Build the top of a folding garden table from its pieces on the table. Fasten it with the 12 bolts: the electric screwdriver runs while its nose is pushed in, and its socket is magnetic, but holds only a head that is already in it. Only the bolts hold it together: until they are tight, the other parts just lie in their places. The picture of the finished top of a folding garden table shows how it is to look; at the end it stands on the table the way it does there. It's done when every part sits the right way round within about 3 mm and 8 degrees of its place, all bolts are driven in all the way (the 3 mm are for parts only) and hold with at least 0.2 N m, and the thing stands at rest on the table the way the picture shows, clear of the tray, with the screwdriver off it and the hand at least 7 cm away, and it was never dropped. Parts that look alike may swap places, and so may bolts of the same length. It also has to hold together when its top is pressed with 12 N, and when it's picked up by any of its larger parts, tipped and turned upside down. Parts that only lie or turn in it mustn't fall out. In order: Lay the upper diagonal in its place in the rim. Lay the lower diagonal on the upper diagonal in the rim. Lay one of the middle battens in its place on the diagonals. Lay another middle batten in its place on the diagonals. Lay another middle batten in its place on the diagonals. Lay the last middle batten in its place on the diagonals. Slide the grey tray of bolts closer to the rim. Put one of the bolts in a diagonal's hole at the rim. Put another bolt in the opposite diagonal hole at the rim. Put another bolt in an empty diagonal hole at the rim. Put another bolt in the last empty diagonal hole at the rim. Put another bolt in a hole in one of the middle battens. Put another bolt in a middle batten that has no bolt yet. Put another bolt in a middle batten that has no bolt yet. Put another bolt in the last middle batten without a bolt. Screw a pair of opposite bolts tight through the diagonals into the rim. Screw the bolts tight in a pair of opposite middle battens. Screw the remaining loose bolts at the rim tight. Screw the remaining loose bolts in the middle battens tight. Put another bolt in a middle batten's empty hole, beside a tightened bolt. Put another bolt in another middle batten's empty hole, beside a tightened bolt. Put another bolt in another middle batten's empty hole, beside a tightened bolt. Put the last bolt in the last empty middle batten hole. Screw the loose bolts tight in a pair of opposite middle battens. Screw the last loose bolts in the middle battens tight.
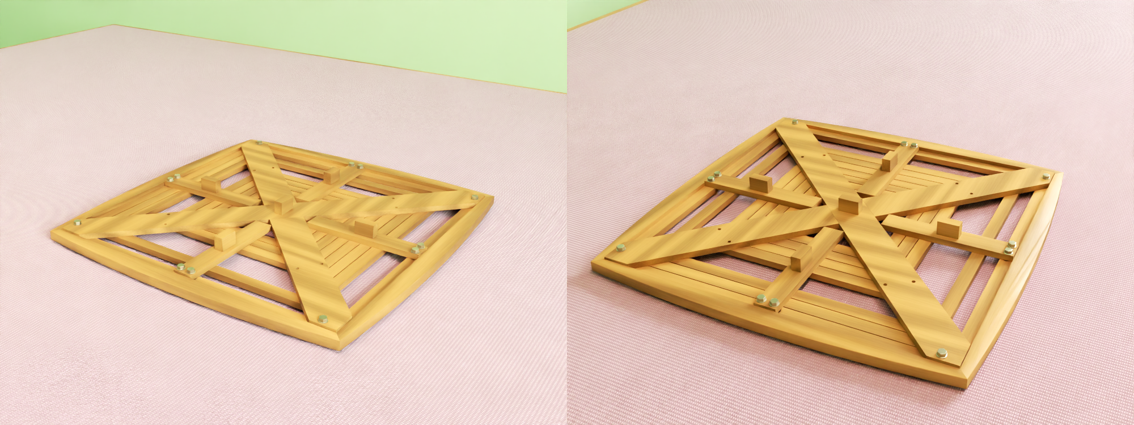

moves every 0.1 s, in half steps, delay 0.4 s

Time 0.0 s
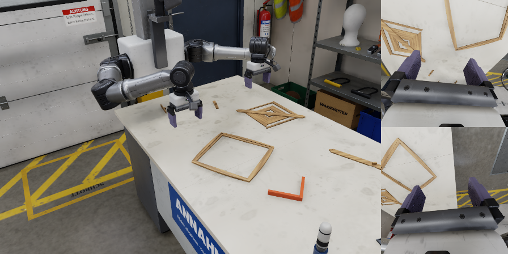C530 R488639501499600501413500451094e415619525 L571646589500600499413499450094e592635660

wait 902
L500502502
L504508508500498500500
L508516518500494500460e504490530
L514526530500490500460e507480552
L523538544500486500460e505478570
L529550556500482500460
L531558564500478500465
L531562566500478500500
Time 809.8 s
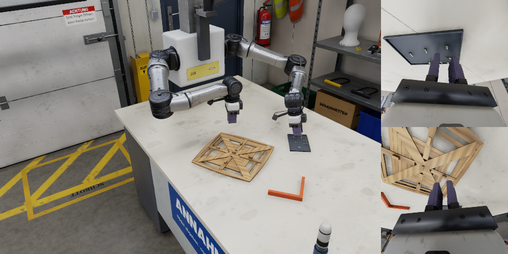C530 R541686577501600500495500600013e461648556 L623715586521597491543499590022e637656668

L502512500500498498500
L500508500
hold
L500500500500500500492
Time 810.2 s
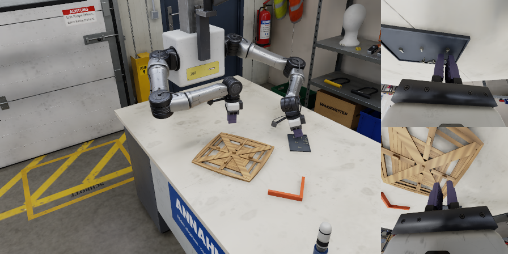C530 R541686577501600500495500600013e461648556 L625719586532594494521499598008e635659666

hold
hold
hold
hold
hold
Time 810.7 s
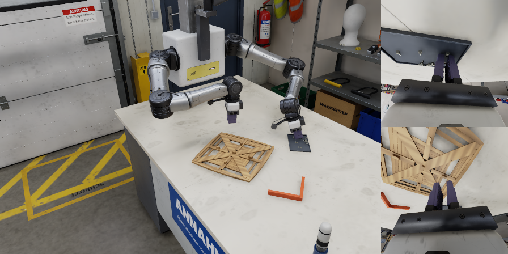C530 R541686577501600500495500600013e461648556 L625720586533594494520499598008e635659666

hold
hold
hold
hold
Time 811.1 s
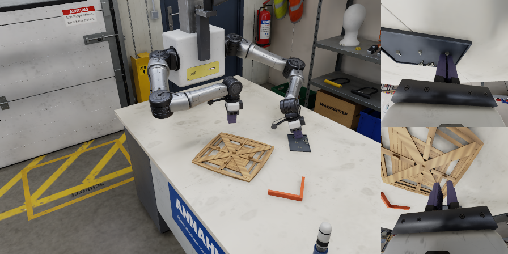C530 R541686577501600500495500600013e461648556 L625720586533594494520499598002e635659666

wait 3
L500494500e504490500
L500488500
L500484500
L500484502
L500490500
hold
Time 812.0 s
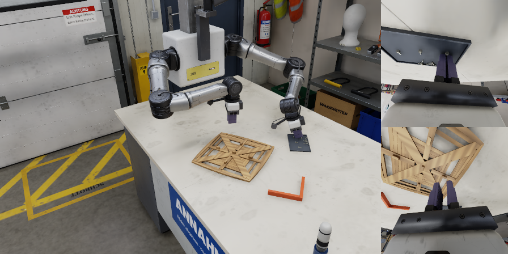C530 R541686577501600500495500600013e461648556 L625719586533594494520499598002e635658666

hold
hold
hold
hold
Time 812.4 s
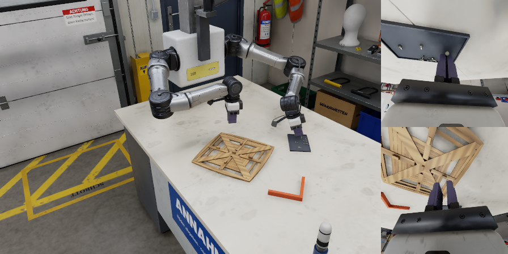C530 R541686577501600500495500600013e461648556 L625717586533594494520499598002e636657666

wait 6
L500498500
L500488500500500502500
L498476500500500504500
R510500500 L492466498496496514500
R524500502 L484462496492492528500
R548500503 L474468494491488546500
R570500505 L466480493489484562500
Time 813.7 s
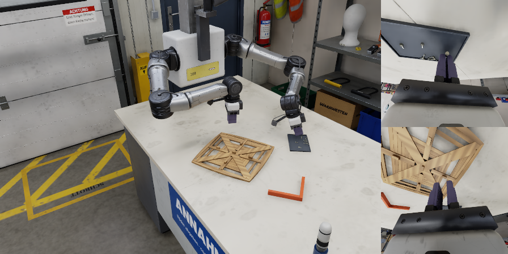C530 R541686577501600500495500600013e461648556 L625715586532595494520499598002e636656666

R582500507 L464484491489482568500
R584500507 L462482491491482570500
R578502505 L460482491495484572500
R566504505 L460480491499486574500
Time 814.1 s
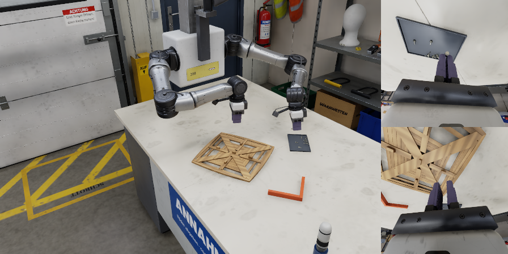C530 R548686578501600500495500600013e467648556 L620708585506599490512509599002e638655669

R554504503 L460478491503486574500e488532502
R546506501 L462478493505488572500
R544506501 L462478491505490562500
R544506503 L460482491505494550500
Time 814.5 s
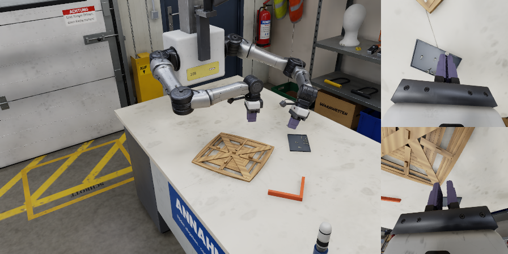C530 R566687579500600501495499600013e484647561 L612703583456588484492514599002e638661673

R544506503 L458490491504498530500
R544508503 L458496491502498514500
R542508503 L466498491
R538508503 L478500494
